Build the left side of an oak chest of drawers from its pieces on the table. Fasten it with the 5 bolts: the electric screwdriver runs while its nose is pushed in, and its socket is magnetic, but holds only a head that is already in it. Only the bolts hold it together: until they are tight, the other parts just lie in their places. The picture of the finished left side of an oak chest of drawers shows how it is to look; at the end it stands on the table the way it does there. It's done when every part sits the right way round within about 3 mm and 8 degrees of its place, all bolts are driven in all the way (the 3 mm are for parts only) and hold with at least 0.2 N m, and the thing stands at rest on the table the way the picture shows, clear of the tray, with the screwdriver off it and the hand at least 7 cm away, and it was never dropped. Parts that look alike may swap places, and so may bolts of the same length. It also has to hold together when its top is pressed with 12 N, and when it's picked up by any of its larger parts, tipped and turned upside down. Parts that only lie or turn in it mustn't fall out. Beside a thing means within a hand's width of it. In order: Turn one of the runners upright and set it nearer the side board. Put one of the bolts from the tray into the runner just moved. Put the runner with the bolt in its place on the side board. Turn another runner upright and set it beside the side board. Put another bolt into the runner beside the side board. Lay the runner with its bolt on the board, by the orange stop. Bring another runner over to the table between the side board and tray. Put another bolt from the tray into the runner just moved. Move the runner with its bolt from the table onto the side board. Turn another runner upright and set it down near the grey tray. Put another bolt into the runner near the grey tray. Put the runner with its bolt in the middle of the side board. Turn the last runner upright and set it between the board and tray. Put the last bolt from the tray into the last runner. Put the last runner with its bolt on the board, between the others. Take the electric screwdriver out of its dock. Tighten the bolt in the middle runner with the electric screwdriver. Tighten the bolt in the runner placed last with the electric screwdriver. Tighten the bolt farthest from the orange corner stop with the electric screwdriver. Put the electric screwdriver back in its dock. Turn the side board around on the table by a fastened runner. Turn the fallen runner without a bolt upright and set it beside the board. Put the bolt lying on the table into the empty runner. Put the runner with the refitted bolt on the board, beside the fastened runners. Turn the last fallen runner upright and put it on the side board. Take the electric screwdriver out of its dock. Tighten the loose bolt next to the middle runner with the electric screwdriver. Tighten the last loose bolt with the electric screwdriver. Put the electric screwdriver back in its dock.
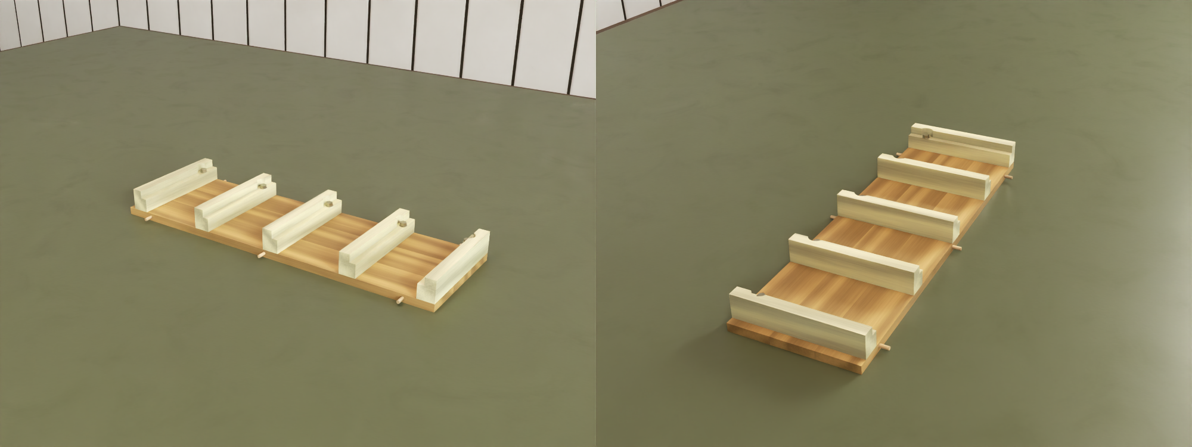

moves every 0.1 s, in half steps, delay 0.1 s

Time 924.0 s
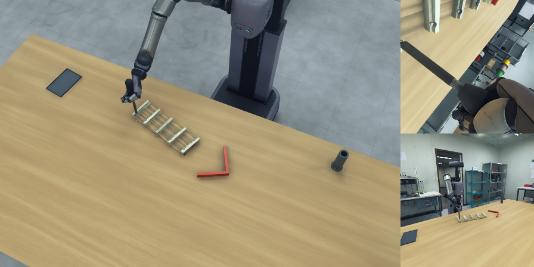C557 R411849519420538454553508415000t512540600i519537603m504531598r491534566e467776599

hold
R503500500
hold
hold
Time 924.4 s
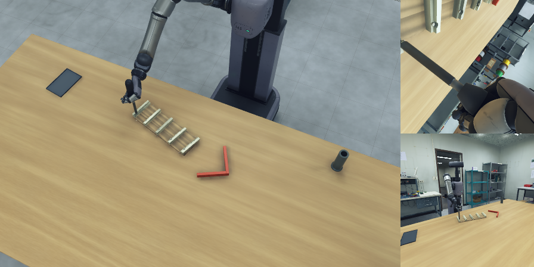C557 R411849518420538454553508415000t512540600i519537603m504531598r491534566e466776599

hold
hold
hold
hold
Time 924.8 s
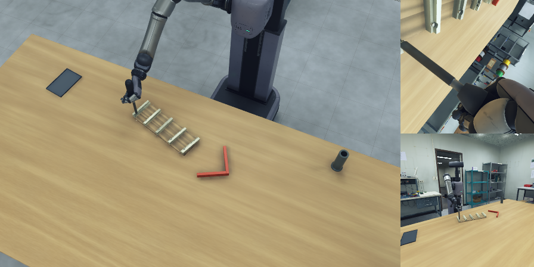C557 R411849518420538454553508415000t512540600i519537603m504531598r491534566e466776599

hold
hold
hold
hold
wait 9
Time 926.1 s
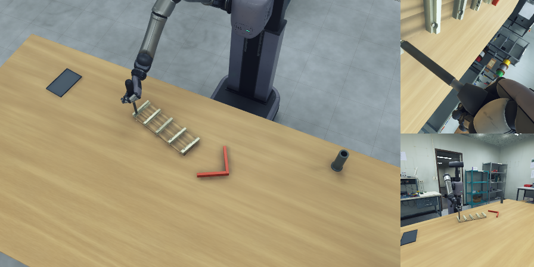C557 R412849518420538454553508415000t512540600i519537603m504531598r491534566e466776599

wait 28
R502496501
R502494501
R502492501
R503492502
R504490501
hold
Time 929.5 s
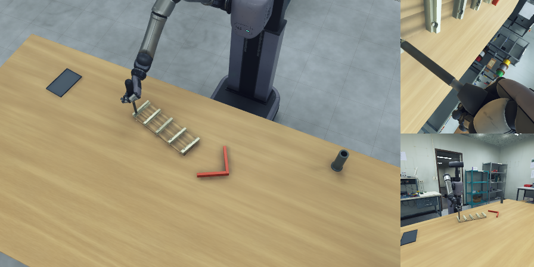C557 R411849519420538454553508415000t512540600i519537603m504531598r491534566e467776599

R506492499
hold
hold
hold
R503496502
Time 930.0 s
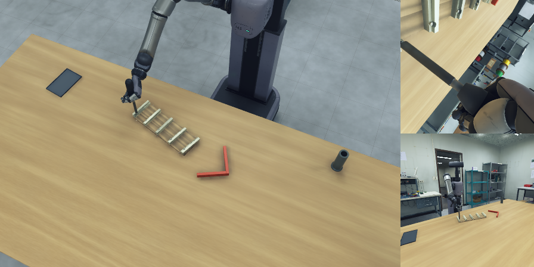C557 R412848519420538454553508415000t512540600i519537603m504531598r491534566e467776599

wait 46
R504498501
R503500502
R503502502
hold
R503500502
